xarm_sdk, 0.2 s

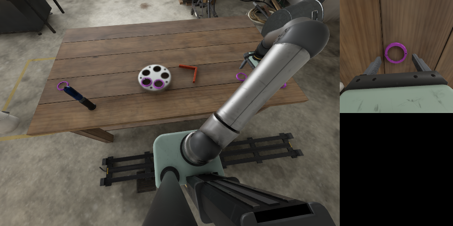R 480 -436 43, 0 0 -100, 99 13 0, 88. Base. Camera -9 142 632, 40 -5 -91, -13 -99 0
arm.set_servo_cartesian([479.7, -436.0, 42.6, -179.9, 0.3, 97.3])
arm.set_gripper_position(682)
base.move(0.0, 0.0, 0.0)

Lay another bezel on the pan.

arm.set_servo_cartesian([478.5, -435.7, 24.1, -179.9, 0.3, 97.3])
arm.set_gripper_position(643)
